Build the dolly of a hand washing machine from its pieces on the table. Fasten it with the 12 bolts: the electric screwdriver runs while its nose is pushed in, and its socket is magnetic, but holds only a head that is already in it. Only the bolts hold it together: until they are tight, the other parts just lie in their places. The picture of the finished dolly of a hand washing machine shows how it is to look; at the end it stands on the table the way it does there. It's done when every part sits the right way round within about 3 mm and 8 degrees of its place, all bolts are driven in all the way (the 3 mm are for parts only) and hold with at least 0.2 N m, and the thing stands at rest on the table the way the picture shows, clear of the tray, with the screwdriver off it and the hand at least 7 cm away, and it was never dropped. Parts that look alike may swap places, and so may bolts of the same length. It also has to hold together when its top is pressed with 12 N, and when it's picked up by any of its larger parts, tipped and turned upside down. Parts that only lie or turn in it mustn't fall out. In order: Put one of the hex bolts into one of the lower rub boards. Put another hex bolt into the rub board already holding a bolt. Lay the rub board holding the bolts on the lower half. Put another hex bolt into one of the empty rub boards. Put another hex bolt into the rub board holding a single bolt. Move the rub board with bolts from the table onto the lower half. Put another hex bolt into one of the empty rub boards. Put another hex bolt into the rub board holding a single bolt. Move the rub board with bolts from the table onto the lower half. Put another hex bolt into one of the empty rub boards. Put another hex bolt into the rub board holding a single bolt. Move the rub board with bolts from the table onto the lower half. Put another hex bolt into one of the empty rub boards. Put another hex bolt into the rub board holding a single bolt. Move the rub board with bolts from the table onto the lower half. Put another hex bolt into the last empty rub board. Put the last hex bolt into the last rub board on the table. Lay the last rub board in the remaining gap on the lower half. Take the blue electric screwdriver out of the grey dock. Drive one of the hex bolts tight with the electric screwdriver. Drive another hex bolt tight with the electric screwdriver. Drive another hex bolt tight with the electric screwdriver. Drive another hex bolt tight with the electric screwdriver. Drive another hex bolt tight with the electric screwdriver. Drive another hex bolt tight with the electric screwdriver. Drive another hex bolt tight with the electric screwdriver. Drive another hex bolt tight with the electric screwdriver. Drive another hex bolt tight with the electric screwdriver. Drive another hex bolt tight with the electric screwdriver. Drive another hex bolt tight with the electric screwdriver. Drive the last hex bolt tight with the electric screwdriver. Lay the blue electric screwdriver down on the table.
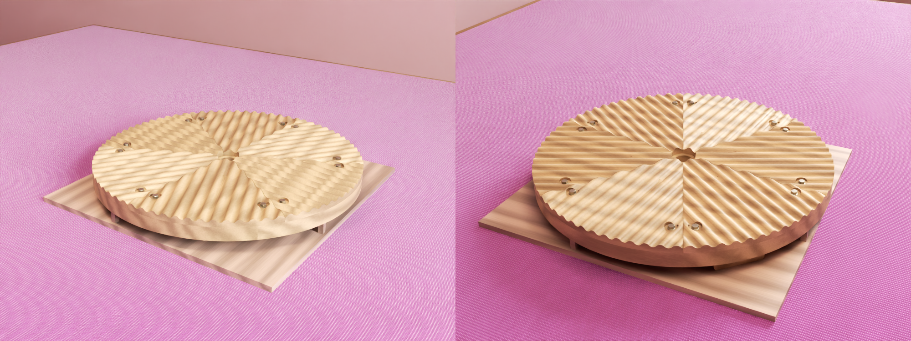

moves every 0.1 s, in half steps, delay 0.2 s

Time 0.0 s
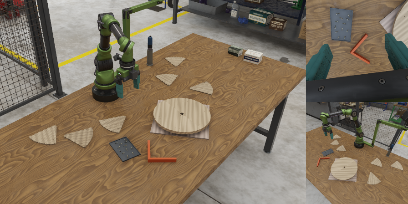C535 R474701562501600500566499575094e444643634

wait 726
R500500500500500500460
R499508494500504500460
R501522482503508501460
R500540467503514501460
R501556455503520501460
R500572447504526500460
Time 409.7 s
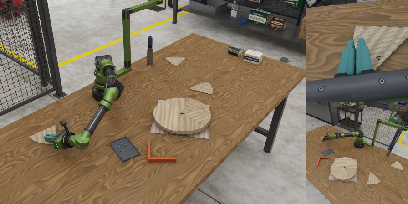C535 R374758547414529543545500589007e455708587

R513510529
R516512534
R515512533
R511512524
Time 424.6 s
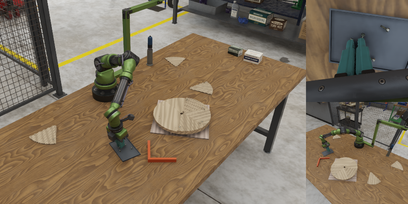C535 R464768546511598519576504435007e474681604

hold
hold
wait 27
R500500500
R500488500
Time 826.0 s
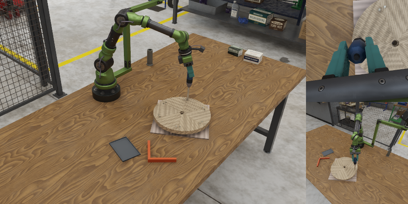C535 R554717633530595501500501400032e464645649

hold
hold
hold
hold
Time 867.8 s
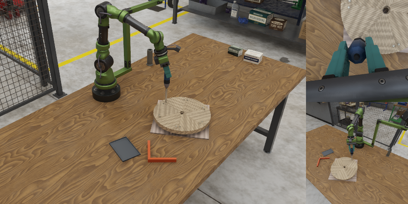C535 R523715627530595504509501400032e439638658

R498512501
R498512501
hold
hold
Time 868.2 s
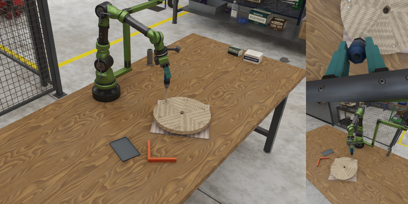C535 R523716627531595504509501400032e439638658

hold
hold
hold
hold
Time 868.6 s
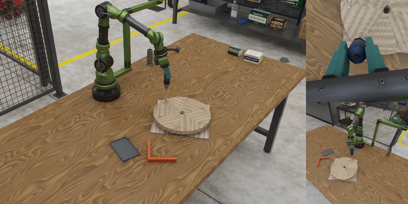C535 R523716627531595504509501400032e439638658

hold
hold
R500506500
hold
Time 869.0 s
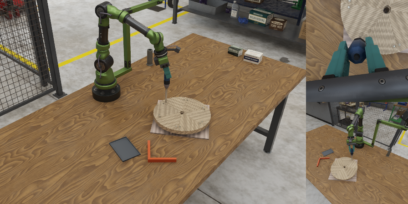C535 R523716627531595504509501400032e439638658

hold
hold
hold
hold
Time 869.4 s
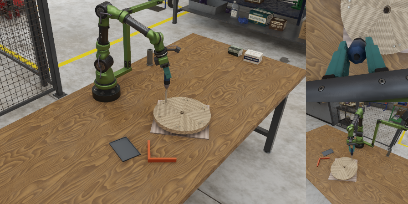C535 R523716627530595504509501400032e439638658

R500508500
R500510500
hold
R498510501
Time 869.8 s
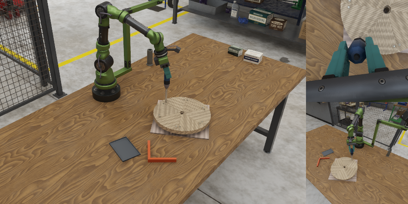C535 R523716627530595504509501400032e439638658

hold
R500510500
R500510500
hold
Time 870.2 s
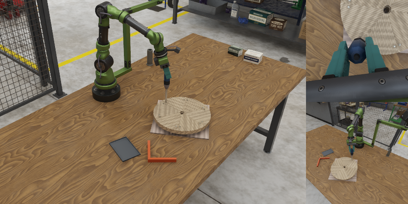C535 R523716627531595504509501400032e439638658

hold
R500510500
hold
R500512500
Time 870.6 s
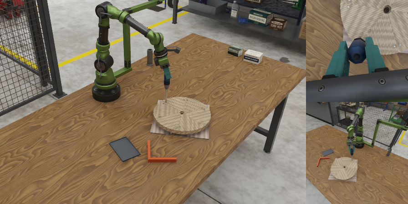C535 R523717627530595504509501400032e439638658

hold
hold
hold
hold
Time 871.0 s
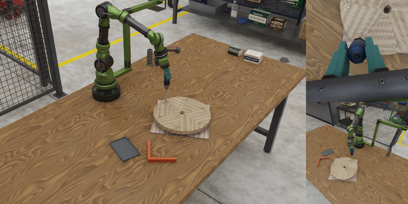C535 R523717627530595504509501400032e440638658

R500512500
hold
hold
R498512501
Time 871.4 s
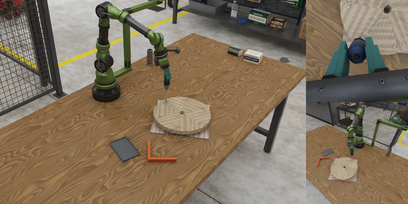C535 R523717627530595504509501400032e440638658

hold
hold
hold
hold
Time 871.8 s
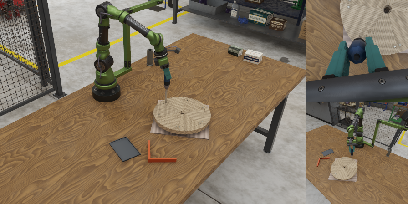C535 R523717627530595504509501400032e440638658

hold
hold
hold
R500512500
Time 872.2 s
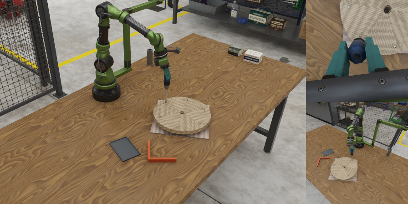C535 R523717627530595504509501400032e440638658

hold
hold
hold
R500510500
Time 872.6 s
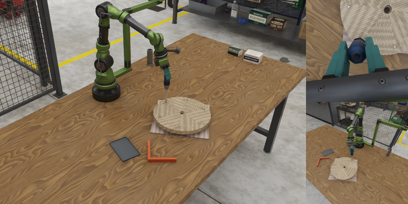C535 R523717627530595504509501400032e440638658

hold
hold
hold
hold
hold
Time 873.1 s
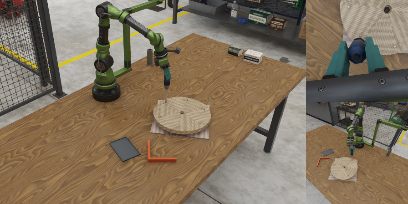C535 R523717627530595504509501400032e440638658

hold
hold
hold
hold
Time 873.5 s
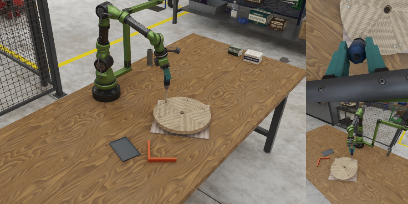C535 R523717627530595504509501400032e440638658

hold
hold
hold
hold
hold
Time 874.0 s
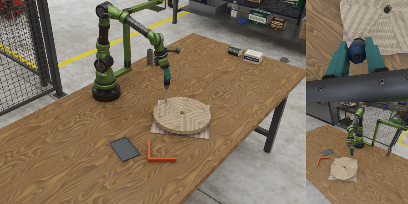C535 R523717627530595504509501400032e440638658

hold
hold
hold
hold
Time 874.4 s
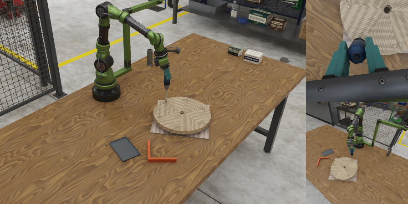C535 R523717627530595504509501400032e440638658

hold
hold
hold
hold
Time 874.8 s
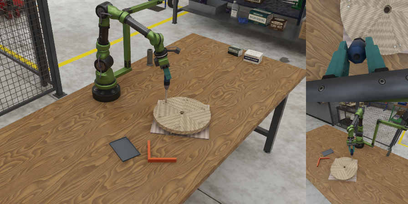C535 R523717627530595504509501400032e440638658

hold
hold
R500502500
R500490500
R497482497
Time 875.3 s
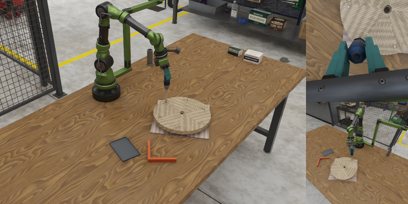C535 R523717627530595504509501400032e440638658

R490476493
R484480485
R485492483
R487500486
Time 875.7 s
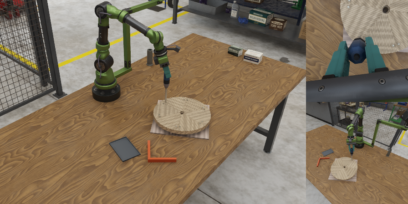C535 R522713626530595504509501400032e438638658

hold
hold
hold
hold
